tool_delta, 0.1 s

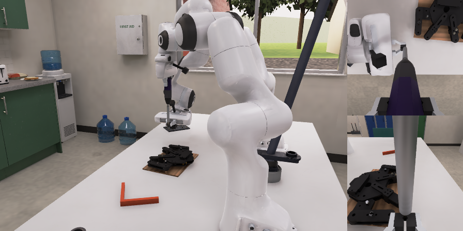R -28 419 1360, -34 17 -93, -94 0 34, 3. L -32 202 1351, 0 100 0, -34 0 -94, 34. Camera 545, 0 26 96, 100 1 0

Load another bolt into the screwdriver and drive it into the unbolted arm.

R500500500500500500497 L500500502500500500490
